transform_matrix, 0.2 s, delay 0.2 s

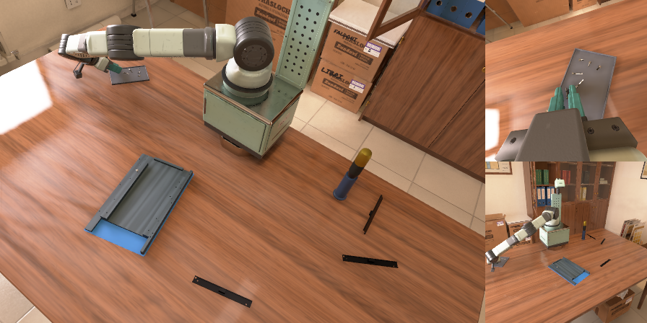R 59 -603 784, -69 8 -72, 11 99 -1, 14. Camera 781 397 1703, -56 -28 -78, -57 81 12
matrix: -0.715 0.114 -0.689 0.059 0.086 0.993 0.075 -0.603 0.693 -0.005 -0.721 0.784; gripper: 0.014

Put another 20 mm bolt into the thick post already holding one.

matrix: -0.715 0.114 -0.689 0.059 0.086 0.993 0.075 -0.603 0.693 -0.005 -0.720 0.781
